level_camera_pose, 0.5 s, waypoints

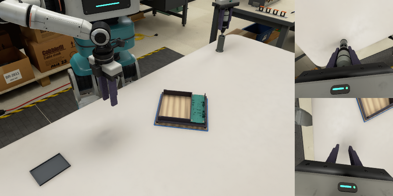R -147 571 740, 1 100 0, 70 -1 -72, 40. L 436 566 1414, 1 100 -1, -92 0 -39, 37. Base. Camera 718, -1 61 79, 100 1 0
R463643435501600500570499428040 L609642603501600499408500461037 B500500500

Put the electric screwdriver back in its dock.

L609649603501600499408500461020
